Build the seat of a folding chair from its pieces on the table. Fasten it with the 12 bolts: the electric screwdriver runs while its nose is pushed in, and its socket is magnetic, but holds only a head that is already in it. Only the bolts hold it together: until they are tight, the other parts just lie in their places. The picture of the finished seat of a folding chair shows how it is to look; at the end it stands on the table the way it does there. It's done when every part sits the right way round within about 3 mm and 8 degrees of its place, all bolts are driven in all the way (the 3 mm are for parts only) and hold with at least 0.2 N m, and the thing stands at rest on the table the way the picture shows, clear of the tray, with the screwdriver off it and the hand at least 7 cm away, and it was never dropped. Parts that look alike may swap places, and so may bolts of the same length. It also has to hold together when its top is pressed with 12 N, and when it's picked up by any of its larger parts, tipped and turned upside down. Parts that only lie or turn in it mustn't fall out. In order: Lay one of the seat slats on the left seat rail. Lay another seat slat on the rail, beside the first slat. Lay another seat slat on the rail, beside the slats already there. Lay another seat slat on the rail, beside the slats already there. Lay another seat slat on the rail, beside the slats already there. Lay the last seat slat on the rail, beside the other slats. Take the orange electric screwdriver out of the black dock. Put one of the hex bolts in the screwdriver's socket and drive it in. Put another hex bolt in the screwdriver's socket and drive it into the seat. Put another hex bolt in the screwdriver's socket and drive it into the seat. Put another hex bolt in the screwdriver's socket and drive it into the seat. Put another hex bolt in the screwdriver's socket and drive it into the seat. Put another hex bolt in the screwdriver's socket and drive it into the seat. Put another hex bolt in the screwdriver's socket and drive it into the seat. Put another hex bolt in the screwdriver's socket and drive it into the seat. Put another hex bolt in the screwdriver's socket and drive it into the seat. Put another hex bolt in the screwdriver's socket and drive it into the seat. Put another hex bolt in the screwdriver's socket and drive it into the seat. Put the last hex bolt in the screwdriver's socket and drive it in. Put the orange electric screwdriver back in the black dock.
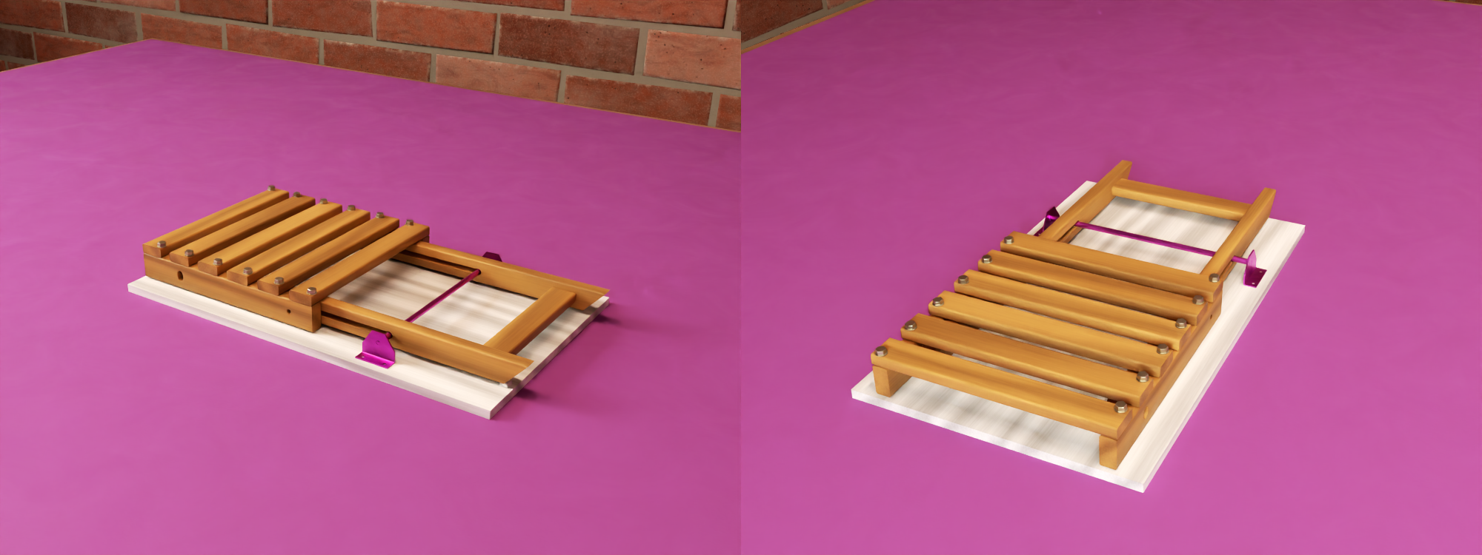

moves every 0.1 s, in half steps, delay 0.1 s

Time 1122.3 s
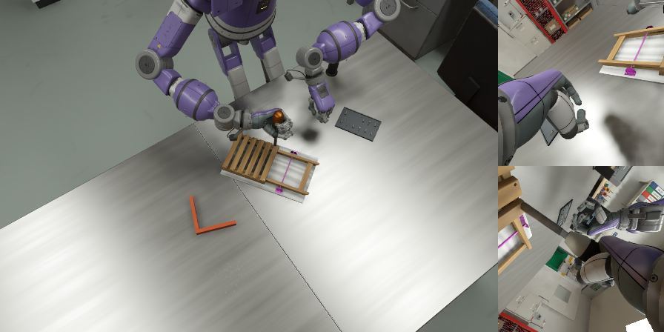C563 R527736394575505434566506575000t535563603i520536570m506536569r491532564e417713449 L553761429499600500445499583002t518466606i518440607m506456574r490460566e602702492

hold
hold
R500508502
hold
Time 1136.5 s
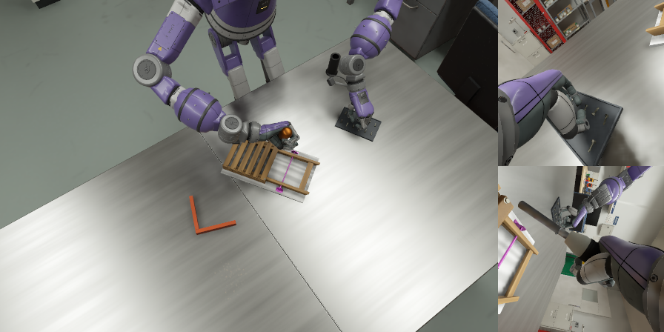C563 R531738382571539442567486573000t535563603i520536570m505536569r491532564e422700429 L590775429503599487456513589004t518467606i518439608m506456574r490460566e615698515

L500512498
L500514502
L500512502
Rr499512491 L500498500t500501501
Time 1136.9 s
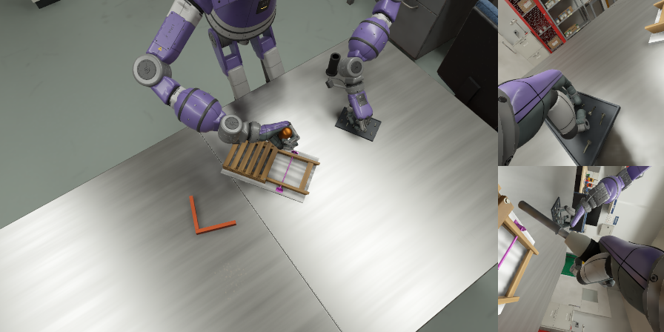C563 R531738383571539442567486573000t535563603i520537570m506536569r491532564e422700429 L590777429503599486456514589003t518466605i518439608m506456574r490460566e614700515

Rm500509487 Lt500502502
hold
Rr499512490
hold
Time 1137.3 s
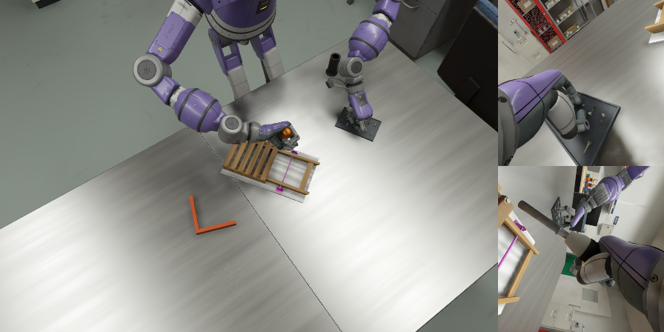C563 R531738382571539442567486573000t535563603i520537570m505536569r491532564e422700429 L590777429503599487456513589004t518467606i518439608m506456574r490460566e614699515

hold
Rm499509487
L500502502
L500506502502500500500
L500508502t500499500
L502508500502500500500t500498500i500502499
L502506500t500496499i500504498m500500497r500500497
